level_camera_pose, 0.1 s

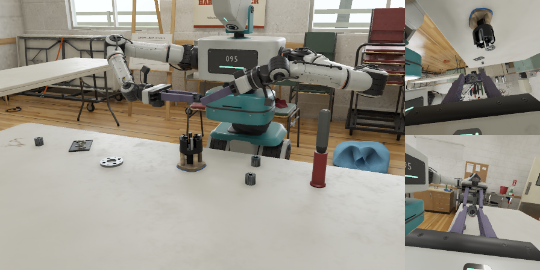R -38 287 1222, 90 0 -43, -43 0 -90, 31. L 17 287 1195, -81 44 38, -43 -1 -90, 50. Base. Camera 515, 0 33 94, 100 1 0
R491572555590500457457500410031 L504572549419544538457499410050 B500500500

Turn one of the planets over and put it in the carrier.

R491572555590500457457500410001 L502571550
